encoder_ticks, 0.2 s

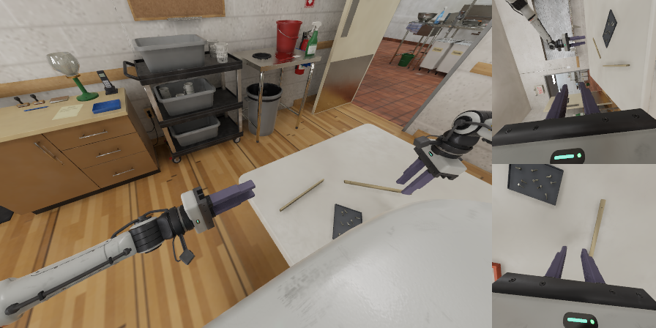R joints 76 111 -98 79 -80 71 98, 185 -709 109, 0 1 -100, 75 -67 -1, 36. L joints 60 28 -97 101 19 18 -50, 369 -169 217, 0 -100 -1, -1 1 -100, 30. Torso joints 381. Base. Head -28 46. Camera 141 -37 591, 61 -33 -72, -47 -88 0
2908,3311,938,2951,1134,2853,3165,36,2734,2362,945,3193,2263,2250,1474,30,381,0,0,2048,1730,2571

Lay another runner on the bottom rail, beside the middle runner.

2908,3239,898,2855,1167,2822,3131,36,2734,2362,945,3192,2263,2250,1474,30,381,0,0,2048,1730,2571
